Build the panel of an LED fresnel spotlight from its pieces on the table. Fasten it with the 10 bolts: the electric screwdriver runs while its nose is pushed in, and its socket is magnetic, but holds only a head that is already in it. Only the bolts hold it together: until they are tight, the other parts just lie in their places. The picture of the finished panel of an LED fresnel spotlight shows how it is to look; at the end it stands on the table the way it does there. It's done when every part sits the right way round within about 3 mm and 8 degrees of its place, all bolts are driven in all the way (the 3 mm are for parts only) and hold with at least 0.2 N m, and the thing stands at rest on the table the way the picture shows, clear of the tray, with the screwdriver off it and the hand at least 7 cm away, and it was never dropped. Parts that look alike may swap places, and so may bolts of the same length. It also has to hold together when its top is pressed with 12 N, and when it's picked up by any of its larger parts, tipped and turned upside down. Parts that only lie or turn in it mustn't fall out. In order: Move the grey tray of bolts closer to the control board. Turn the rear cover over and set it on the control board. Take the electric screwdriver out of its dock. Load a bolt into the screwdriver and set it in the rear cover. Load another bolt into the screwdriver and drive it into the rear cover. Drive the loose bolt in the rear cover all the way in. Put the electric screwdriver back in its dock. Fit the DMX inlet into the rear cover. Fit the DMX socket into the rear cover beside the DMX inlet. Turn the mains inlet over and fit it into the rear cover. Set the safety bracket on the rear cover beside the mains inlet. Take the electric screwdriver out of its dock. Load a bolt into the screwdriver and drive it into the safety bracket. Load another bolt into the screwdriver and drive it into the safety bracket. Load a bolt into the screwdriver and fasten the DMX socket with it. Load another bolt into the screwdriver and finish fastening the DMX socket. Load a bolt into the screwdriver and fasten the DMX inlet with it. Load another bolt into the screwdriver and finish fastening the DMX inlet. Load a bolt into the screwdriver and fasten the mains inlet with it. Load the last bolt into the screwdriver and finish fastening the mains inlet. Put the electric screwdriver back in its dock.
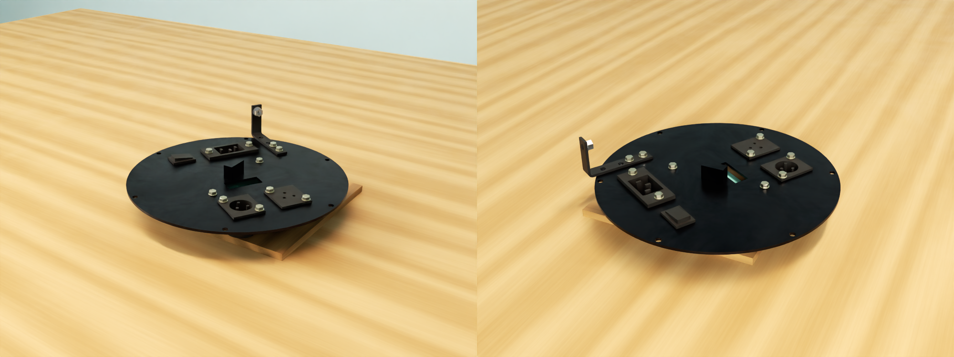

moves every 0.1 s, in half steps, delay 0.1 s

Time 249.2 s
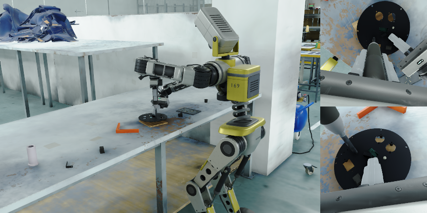C515 R487650747459557429414500550000e576593778 L491622733502600501513499599031e478559663

hold
hold
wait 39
L500506500
L500502500
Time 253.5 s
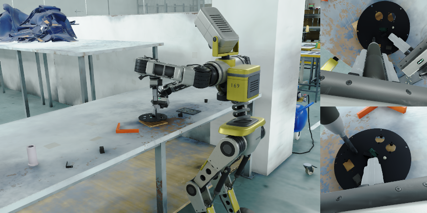C515 R487650747459557429414500550000e576593778 L491621733502600501514499599031e478559663

L500494500
L500488500
L500484500
L500476500
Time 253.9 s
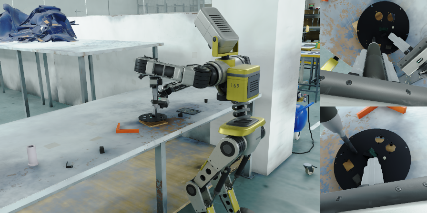C515 R486650748459557429414500550000e576593779 L491619733502600501514499599031e478558662

L500482500
R500504500 L498488500
R500498500 L498488498
R502490502502500498540 L496484496500498500500
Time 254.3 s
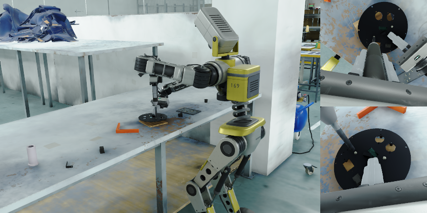C515 R487650748459557429414501550000e576593779 L491616733502600501514499599031e478556662

R511478511502502496540 L490478483500494500500
R524468521503504492540e523462529 L480472465500490500500
R540462537505506489517 L468468446500482500500
R554460553508508483500 L460466431500476500500
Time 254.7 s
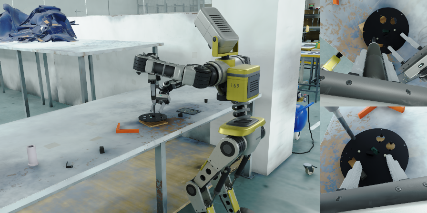C515 R491644752460562432415504553057e581586784 L487611726502600501506499600031e476554654

R565462566509512479500 L453470422500474500500
R572466571509512477500 L450472415498472500500
R574468573509512477500 L450472413498472500500
R574470573511514477500e556446523 L452472416500472500500e506492416
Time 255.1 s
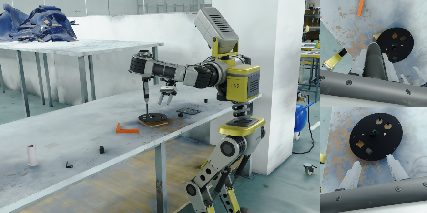C515 R505637765464571439421512560057e591577791 L477605710502600501487499599031e475553640

R572474571511514479500 L450472413500472500500
R570476571511514479500 L450472411498472500500
R570478573511516479500 L450472413498470500500
R572482573511516479500e546464505 L452470416500470502500
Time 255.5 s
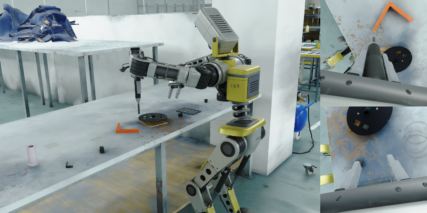C515 R520631781470581449431519570057e603567795 L466600691502600501466499594031e477553622

R574488573513516479500 L457472424500474502500
R574490571513516479500 L463478437500480500500
R574494573512516481500 L473484455498486500500
R574494575514518482500 L483488472498490500500
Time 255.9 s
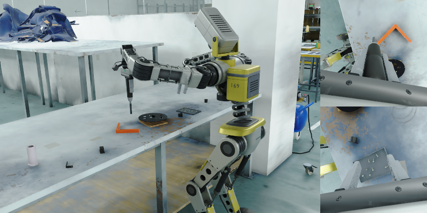C515 R536628797477589460444521580057e613560796 L457594676501600502450499586031e480555609

R574498573514518482500 L493494487
R574504571514518484500
R574508573514518484500 L500498500
R574510575514518484500
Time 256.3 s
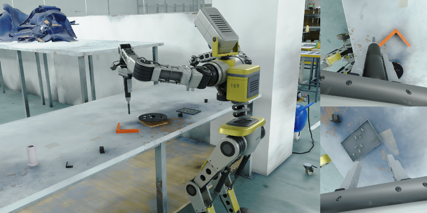C515 R555628815485595474460518590057e624559795 L456594673501600501447500585031e481555607

R574512573516518484500e530512500
R574516571516520486500
R574520573516520488500
R570522575516518488500
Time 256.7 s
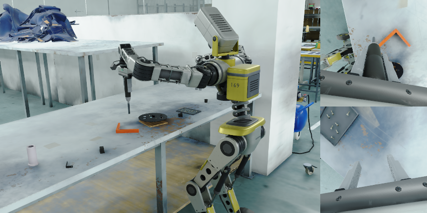C515 R571632831492599487476511596057e630561795 L456593673501600501447500585031e481555607

R566526570516518488500
R559528561515516490500
R547526548513512491500e508520501
R532524532509510495500
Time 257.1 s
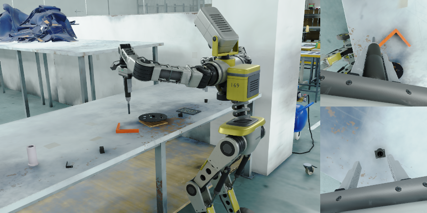C515 R584637845499600498487502599057e632564795 L456593673501600501447500585031e481555607

R518520516504506496500
R507514505
hold
R500502500
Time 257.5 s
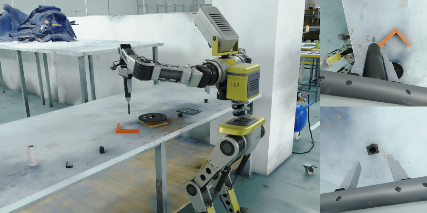C515 R586640847501600499490501600057e632566795 L456594673501600501447500585031e481554607

hold
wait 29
R500504500500500500486
R498510500
R496520500
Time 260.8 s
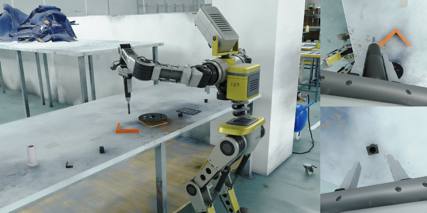C515 R586641847501600500490501600043e632566795 L456593673501600501447500585031e481554607

R494532499
R496540498
R498540498
R498536500502498502500
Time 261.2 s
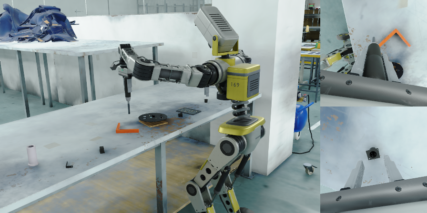C515 R585648847501600499490501599043e629569796 L456594673501600501447500585031e481554607

R498530502
R500520500500500500500
R500512500
R500506500
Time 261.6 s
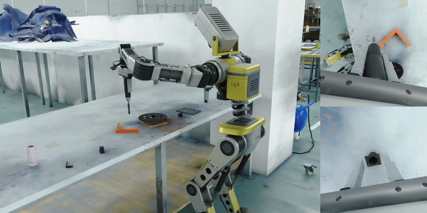C515 R585654847500600500489500599043e628571796 L456593673501600501447500585031e481554607

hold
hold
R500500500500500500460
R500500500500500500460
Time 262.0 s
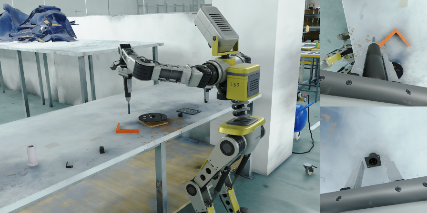C515 R585654847501600500489500599033e628571796 L456594673501600501447500585031e481554607

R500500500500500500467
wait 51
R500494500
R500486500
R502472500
